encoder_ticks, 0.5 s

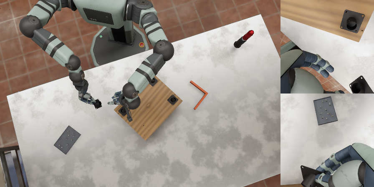R joints 125 5 61 89 50 -10 82, 559 60 222, 25 74 -62, 38 -66 -64, 0, tips 13 34 104, 19 43 105, 5 44 105, -8 36 47. L joints 123 34 60 75 70 -57 87, 536 161 258, 29 -81 -50, 62 -24 75, 35, tips 13 -16 105, 20 -63 106, 5 -63 105, -8 -34 55. Torso joints 678. Base. Camera 643 334 1418, -15 -3 -99, -21 98 0
3471,2104,2740,3066,2620,1935,2984,0,13,34,104,19,43,105,5,44,105,-8,36,47,3449,2433,2731,2897,2844,1394,3042,35,13,-16,105,20,-63,106,5,-63,105,-8,-34,55,678,0,0,2048

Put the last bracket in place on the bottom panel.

3472,2103,2741,3068,2621,1936,2986,0,14,42,101,18,39,104,5,40,103,-8,35,47,3451,2437,2733,2901,2845,1396,3043,35,13,-16,104,20,-63,106,5,-63,105,-8,-34,56,678,19,-30,1924
